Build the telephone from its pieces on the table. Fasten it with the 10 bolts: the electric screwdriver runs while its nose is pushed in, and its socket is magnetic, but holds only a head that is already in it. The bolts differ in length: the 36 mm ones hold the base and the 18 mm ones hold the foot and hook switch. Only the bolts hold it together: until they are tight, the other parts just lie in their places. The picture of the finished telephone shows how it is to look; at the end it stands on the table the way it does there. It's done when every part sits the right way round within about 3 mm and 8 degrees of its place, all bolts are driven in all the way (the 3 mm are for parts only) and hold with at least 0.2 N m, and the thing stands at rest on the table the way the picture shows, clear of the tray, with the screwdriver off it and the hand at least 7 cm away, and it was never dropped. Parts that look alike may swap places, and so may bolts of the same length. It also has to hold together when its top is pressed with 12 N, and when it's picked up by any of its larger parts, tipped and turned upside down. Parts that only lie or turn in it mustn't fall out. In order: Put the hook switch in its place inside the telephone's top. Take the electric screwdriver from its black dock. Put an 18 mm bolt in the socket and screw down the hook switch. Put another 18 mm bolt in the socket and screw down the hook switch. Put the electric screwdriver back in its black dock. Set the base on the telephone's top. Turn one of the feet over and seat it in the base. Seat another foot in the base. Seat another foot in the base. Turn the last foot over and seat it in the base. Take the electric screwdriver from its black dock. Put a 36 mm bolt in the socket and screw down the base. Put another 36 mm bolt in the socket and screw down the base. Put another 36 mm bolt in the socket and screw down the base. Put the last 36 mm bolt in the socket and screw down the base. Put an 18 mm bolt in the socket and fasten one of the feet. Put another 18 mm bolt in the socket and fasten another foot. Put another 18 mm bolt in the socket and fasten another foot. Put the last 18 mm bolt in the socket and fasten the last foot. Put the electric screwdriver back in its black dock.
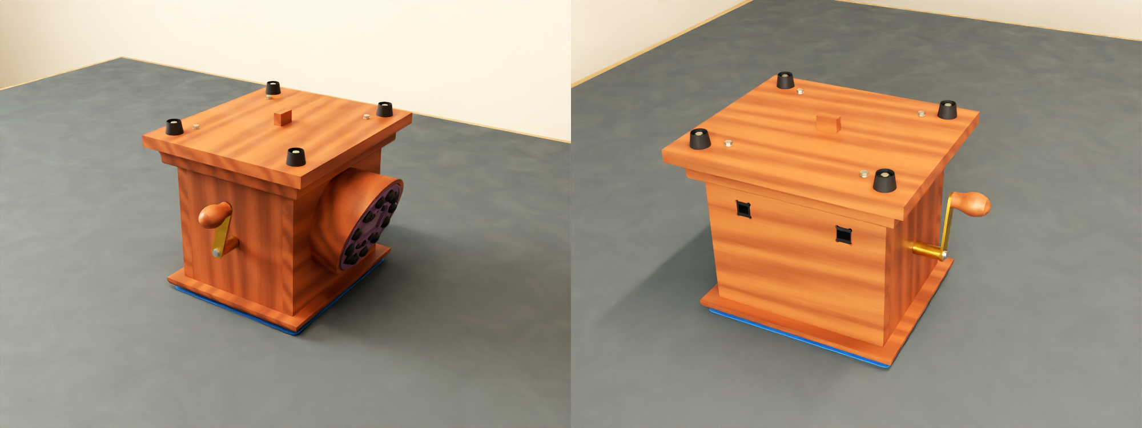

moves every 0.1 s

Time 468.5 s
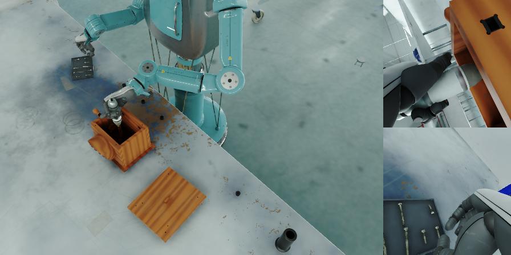C553 R378749540501600498420502560003t518534606i518560607m507543574e444713581 L432714413493538408600508496000t564403578i521470575m504471562e530689442

hold
hold
hold
R499503499 L500505500
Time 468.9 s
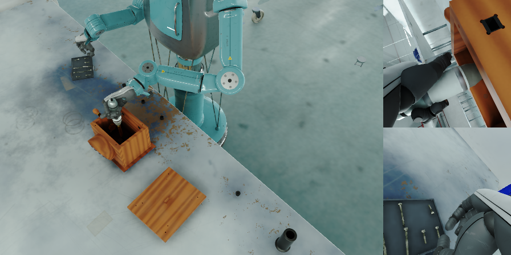C553 R378749540501600498420502560003t518534606i518560607m507543574e444713581 L432714413493538408600508496000t564403578i521470575m504471562e530689442

R498506497 L500504500
R497511495501500501500 L501501501
R497515494 L501499501
R497516494 L501495500
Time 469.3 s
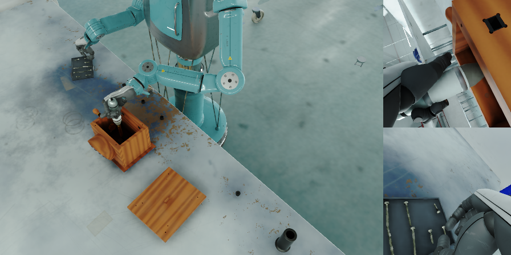C553 R377753539501600499420501559003t518534606i518560607m507543574e443712580 L432713413493537408600508496000t564403578i521470575m504471562e530689441

R497514495 L500491500
R498511498e495500502 L499483500i500500492
R500508500 L499474501
R500505501t500502499i500498499m500500499 L500469501
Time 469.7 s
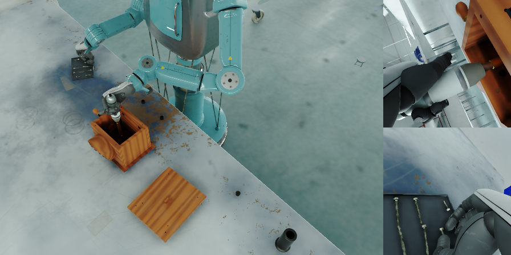C553 R376758537500600499420501560003t518534606i518560607m507543574e442713580 L432707413493537407600508496000t564404578i521470575m504471562e530688440

R500503500t500504498i501496498m500500497e497500503 L500465500e496487489
Rt500506497i501494498 L500462500
R500502501t500504498i500496499m500500497e494500505 L499462501
R500501501t500504499i500497499m500500497 L497465506
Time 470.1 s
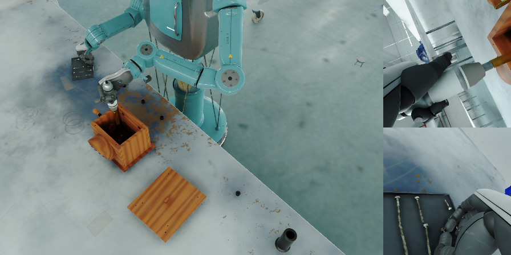C553 R376759537500600499420501559000t518538604i519555605m507543571e440712581 L432691413493537407600507496000t564404578i521470575m504471562e528683436

Rt500504499i500497499m500500497 L494469511501501500500
Rm500500497 L490475518501502500500
Rt500504499i500497500m500500497 L487479524500503500500
Ri501496499m500500497 L484483529500504500500
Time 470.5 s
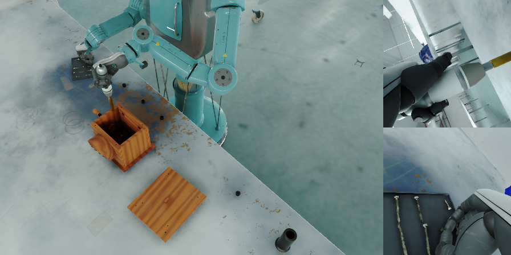C553 R376759538500600499420501559000t518540604i519554605m507543567e440712582 L428680420490537408599508493000t564404578i521470575m504471562e520681435

Rt501504499m500500497 L483486531500504499500
Rm500500497 L482486532500504500500e469500507
Rt501505498i501495498m500501498 L481486533500504500500
Ri500495498 L482486533500504500500
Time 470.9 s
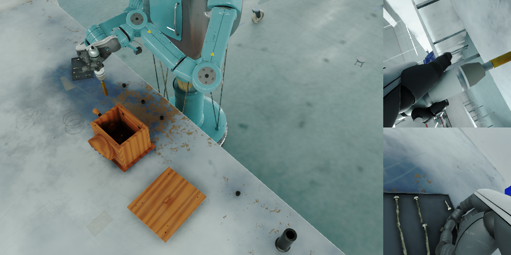C553 R376758538500600499420501560000t518541604i520554606m507544564e440713582 L420675433485536408599507487000t564404578i521470575m504471562e508682438

Rm500501499 L482486533501504500500
Rt500503499i500497499 L482486532501504500500
Rt500501500i500498499m500500501 L482487532500504500500
Rm500500503 L482487533500504499500
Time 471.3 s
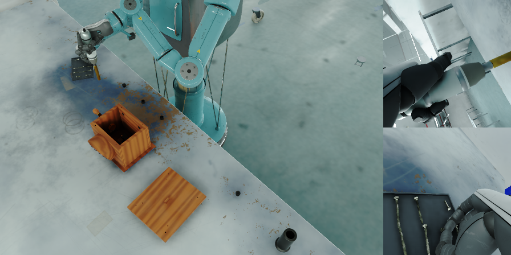C553 R376758538500600499420501559000t518541604i519554607m507545563e440713582 L412669446480536409598507481000t564404578i521470575m504471562e494681443

Rm500499504 L482486533500504500500
L482486532501504500500e472491515
R501501500m500500502 L482486531501504500500
R501500500 L483487530500504500500
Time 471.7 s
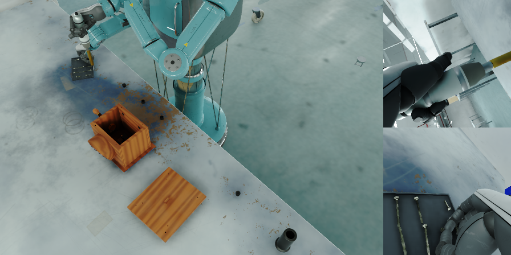C553 R376758537500600499420501559000t518541605i519554607m507544567e440712582 L404663459475536410597507476000t564404578i521470575m504471562e482678450

R500499500 L484490528500504500500
R500497500 L488494523501504500500
R499496500 L491498517501503500500
R500496500t500502500 L495501511
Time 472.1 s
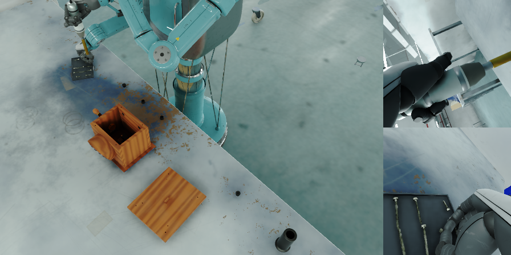C553 R376758538500600499420501559000t518541605i519554607m507544567e440712582 L399661469471536411596507471000t564404578i521470575m504471562e475676456

R500497500t500503499i500497498 L497503505
R500498500i501496498m500500499
Rt501504499m500500498 L500501500
Rt501504498
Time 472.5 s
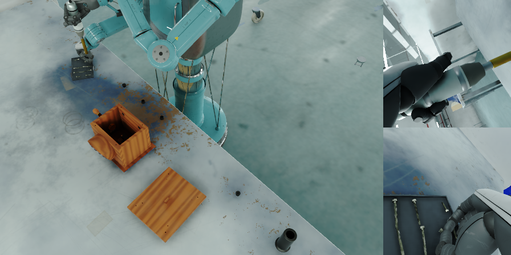C553 R376757538500600499420501559000t518541605i519554607m507544566e440712582 L397662471470536412595507471000t564404578i521470575m504471562e475677457

Rt501505498i501495497m500500498
Rt500505497i501494496m500501498
hold
Rm500501498
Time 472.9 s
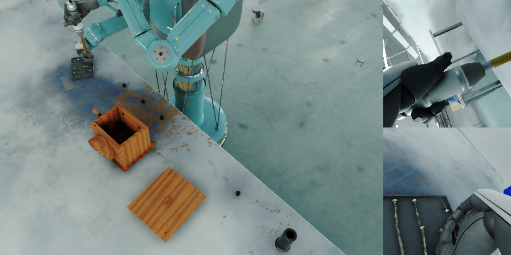C553 R376757538500600499420501559000t518541605i519554607m507545564e440712582 L397662471470536412595507471000t564404578i521470575m504471562e475677457

hold
hold
R500497500t501504498i501495497
R500490500t501503499i501496498
R500486500t500502499
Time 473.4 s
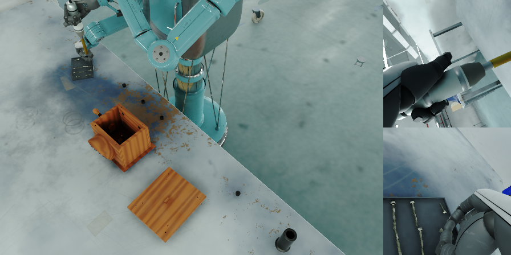C553 R376755538500600499420501559000t518541605i519554607m507545563e440712582 L397662471470536412595507471000t564404578i521470575m504471562e475677457

R500491500i500497498
Ri500498499m500499501
Rt500501500m500499502
hold
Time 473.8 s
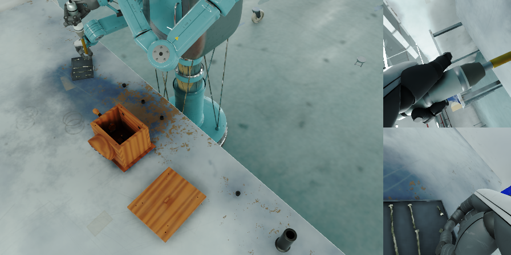C553 R376753538500600499420501559000t518541606i519554607m507544564e440712581 L397662471470536412595507471000t564404578i521470575m504471562e475677457

Rm500500502
Rm500500502
hold
Rm500500502
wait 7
Rm499500501
hold
hold
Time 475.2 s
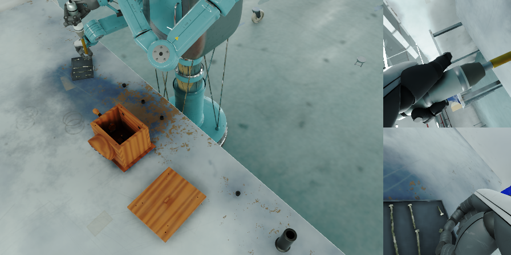C553 R376753538500600499420501559000t518541606i519554607m506544568e440712581 L397662471470536412595507471000t564404578i521470575m504471562e475677457

hold
hold
hold
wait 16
R500496499
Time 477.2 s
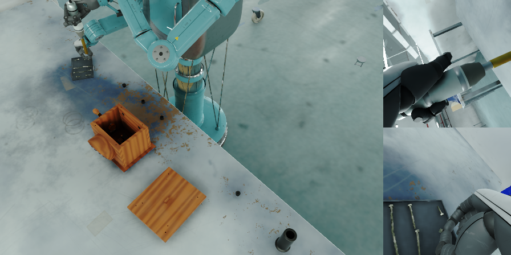C553 R376753538500600499420501559000t518541606i519554607m506544568e440712581 L397662471470536412595507471000t564404578i521470575m504471562e475677457

R501492499500499500500
R501489496498496499500
R502490492497492497500
R503493488496488495500
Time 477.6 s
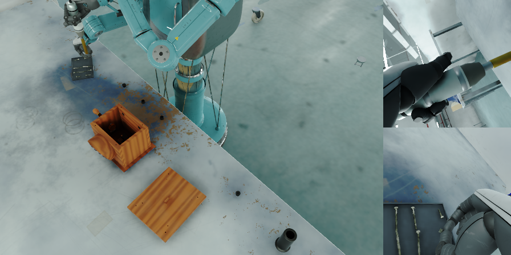C553 R376748535503600497415505553000t518541606i519554607m506544568e439712582 L397662471470536412595507471000t564404578i521470575m504471562e475677457

R504499486495485494500
R505502485494484494500e490500511
R505503485494483493500e484499514
R506502484494483493500e481497515 L500499501
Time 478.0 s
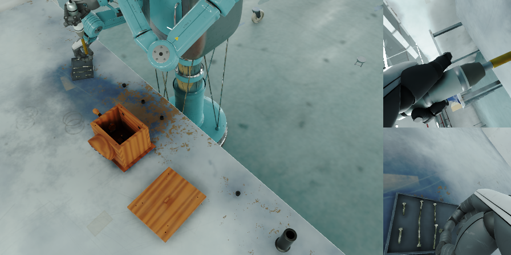C553 R379749528514599491406516531000t518541606i519554607m506544568e435712585 L397662471470536412595507471000t564404578i521470575m504471562e475677457

R507501483494483493500e480496514
R508501484494484493500
R509502484493484493500
R509501483492484494500e493498506
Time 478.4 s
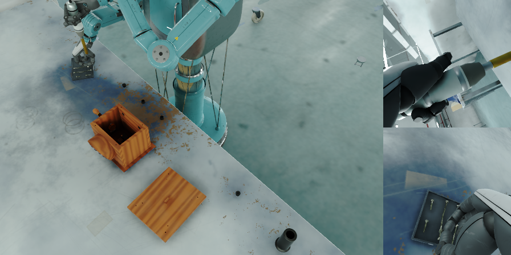C553 R383750521526596488404527506000t518541606i519554607m506544568e429711589 L397662471470536412595507471000t564404578i521470575m504471562e475677457

R510500482491484494500
R510499482490485494500
R511498481489486493500
R511497481488487493500
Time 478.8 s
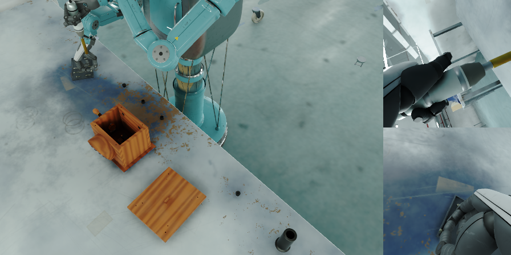C553 R388749513539590482408535481000t518541606i519554607m506544568e427710590 L397662471470536412595507471000t564404578i521470575m504471562e475677457

R511497480487488494500
R511497480485490494500
R511496480484492494500
R510493480483494494500
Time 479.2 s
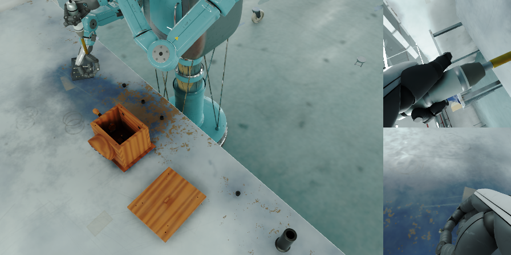C553 R394747504550581470416537461000t518541606i519554607m506544568e427710591 L397662471470536412595507471000t564404578i521470575m504471562e475677457

R510492480483495494500
R509491481483496494500
R508489482482497494500
R507488483482499494500e503501503
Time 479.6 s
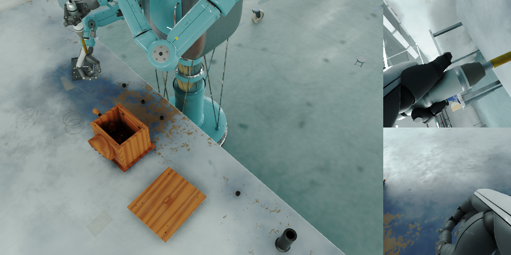C553 R398742496559567454421533448000t518541606i519554607m506544568e429711591 L397662471470536412595507471000t564404578i521470575m504471562e475677457

R505488484482500494500e498499507
R505487485482500493500
R504487486482500493500
R505487487482501493500
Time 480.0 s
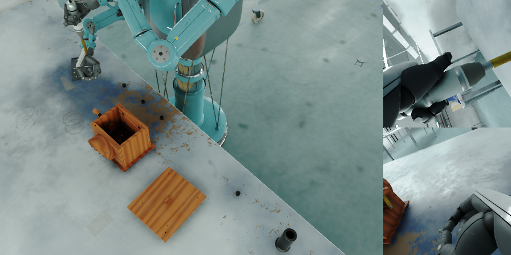C553 R400736489564547440424526440000t518541606i519554607m506544568e429711592 L397662471470536412595507471000t564404578i521470575m504471562e475677457

R505486488482501494500e502500502
R504486490482501494500e497499505
R503486491482501494500
R502485492482501493500e502501497
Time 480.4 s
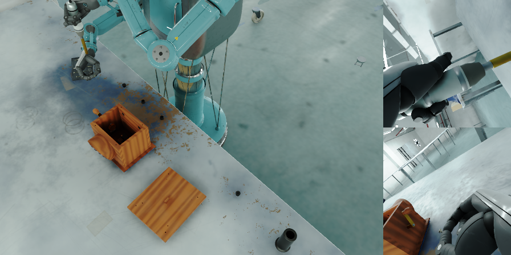C553 R402729484567524430426517435000t518541606i519554607m506544568e430711593 L397662471470536412595507471000t564404578i521470575m504471562e475677457

R502485493482501493500e502501496
R501485494482501494500e502501494
R502485495482501494500e505502491
R501485496482500494500e505502489
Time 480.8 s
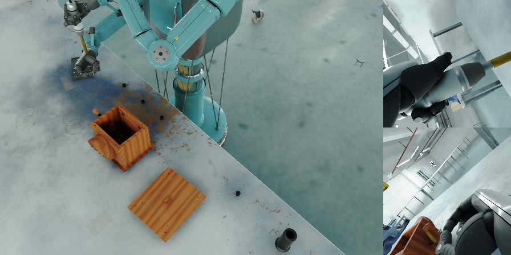C553 R402722482567499426426508433000t518541606i519554607m506544568e431711590 L397662471470536412595507471000t564404578i521470575m504471562e474677457

R501486497483500494500e504501488
R500489498487500495500
R501492499491500496500e501500493
R501496499495500498500
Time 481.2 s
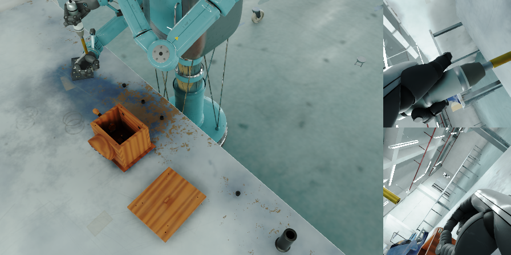C553 R403718481567482428427501432000t518541606i519554607m506544568e432712586 L397662471470536412595507471000t564404578i521470575m504471562e475677457

hold
hold
hold
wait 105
R500497501500499500500
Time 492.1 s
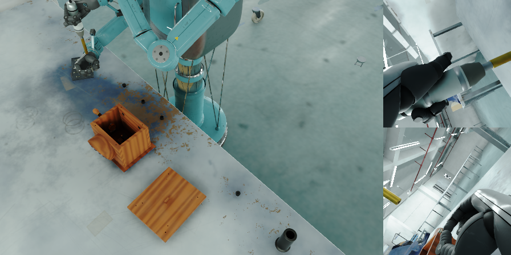C553 R403717481567482428427501432000t518541606i519554607m506544568e432712586 L397662471470536412595507471000t564404578i521470575m504471562e475677457

R499494501e492499506
R498490501500498500500
R497485502500497500500
R496481502500497500500
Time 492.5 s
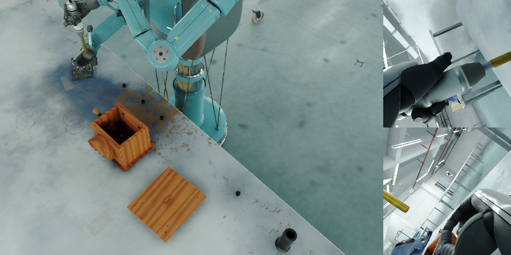C553 R402712482569482430429501430000t518541606i519554607m506544568e429711588 L397662471470536412595507471000t564404578i521470575m504471562e474677457

R496479502500496500500
R497479502499496500500
R497480502499497499500
R498484502500498499500
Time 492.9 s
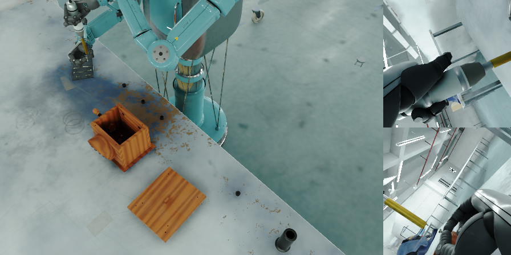C553 R400705483572481433432501427000t518541606i519554607m506544568e424710590 L397662471470536412595507471000t564404578i521470575m504471562e474677457

R499487501500499500500
R499491500
R500495500
R500498500
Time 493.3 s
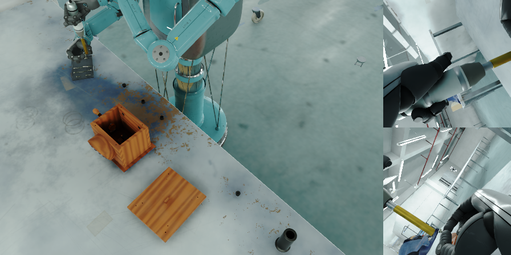C553 R400701483572481434433501426000t518541606i519554607m506544568e422709591 L397662471470536412595507471000t564404578i521470575m504471562e474677457

hold
hold
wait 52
Rt501501500
hold
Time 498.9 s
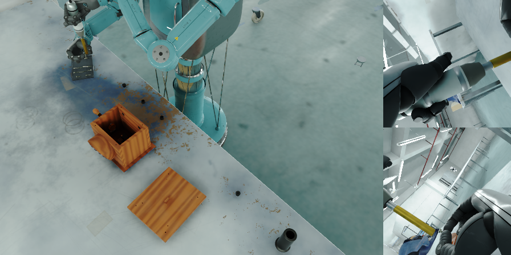C553 R400701483572481434432501426000t518541606i519554607m506544568e422709591 L397662471470536412595507471000t564404578i521470575m504471562e474677457

hold
hold
Rt500501499
R501500500
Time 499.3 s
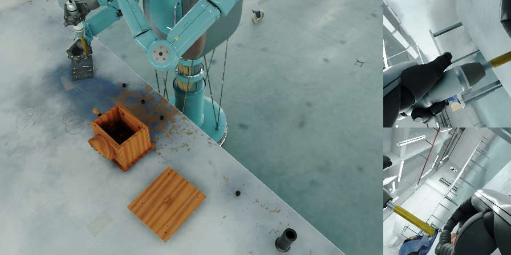C553 R400701483572481434432501426000t519541606i519553607m506544568e422709591 L397662471470536412595507471000t564404578i521470575m504471562e474677457

R502500499
R504500499500501499500
R505500498499502499500
R505499498499503499500
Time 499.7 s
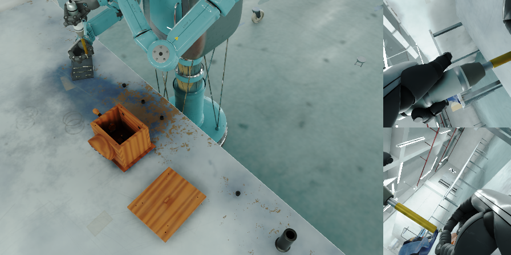C553 R402701482571480432431501428000t519541606i519553607m506544568e424710592 L397662471470536412595507471000t564404578i521470575m504471562e474677457

R504497498499502499500
R503497499
R501497500
R500498500500499500500
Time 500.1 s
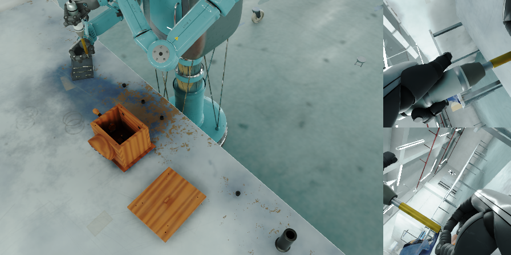C553 R402700482570479432430501428000t519541606i519553607m506544568e425710592 L397662471470536412595507471000t564404578i521470575m504471562e474677457

R500498500500497500500
R500499500500495500500
R500499500500495500500
R500499500500496500500
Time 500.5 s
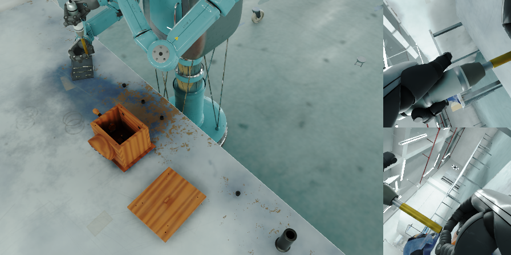C553 R403699482574479436435501424000t519541606i519553607m506544568e423709591 L397662471470536412595507471000t564404578i521470575m504471562e474677457

hold
R500500501500501500500
R500500501500503500500
R500500501500505500500
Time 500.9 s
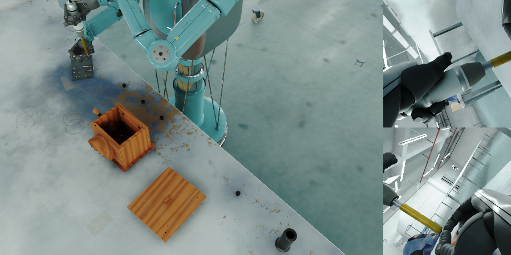C553 R402699482573479435434501425000t519541606i519553607m506544568e423709591 L397662471470536412595507471000t564404578i521470575m504471562e474677457

R500500500500506500500
R500500500500507500500
R500500500500507500500
R500500500500506500500
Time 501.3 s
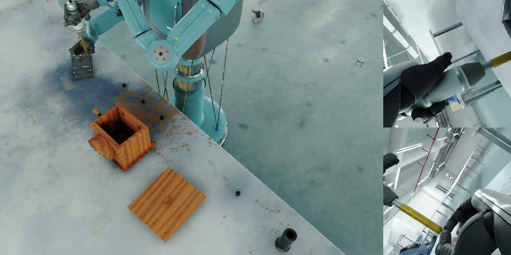C553 R402699482566479428427501432000t519541606i519553607m506544568e427710592 L397662471470536412595507471000t564404578i521470575m504471562e474677457

R500500499500504500500e504501502
L500500500500500499500
R501500499
R501499500500498500500
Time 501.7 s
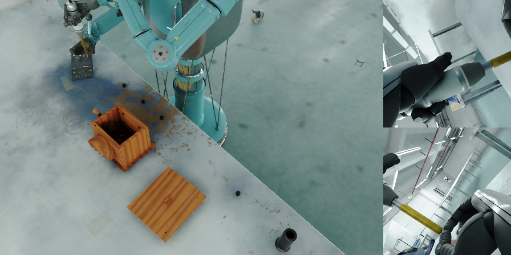C553 R402699481565479427425501434000t518541606i519553607m506544568e428710593 L397662471470536412595506471000t564404578i521470575m504471562e474677457

R501499501500496500500
R500500501500494500500
R500500501500493500500t500502499
R499500501500493500500
